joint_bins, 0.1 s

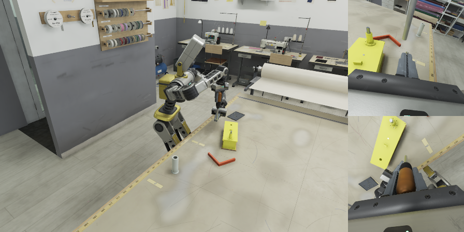R joints 118 43 -88 105 -64 104 -74, 384 -165 326, 0 0 -100, -64 -77 0, 33. L joints 61 30 -86 106 -64 18 -53, 372 -121 144, -1 -97 -24, -100 0 2, 2. Torso joints 353. Base. Camera 639 -1623 982, -33 81 -48, 93 38 1

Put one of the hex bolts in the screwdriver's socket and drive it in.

128 128 128 128 128 128 128 0 127 124 128 126 127 126 127 0 128 128 128 128
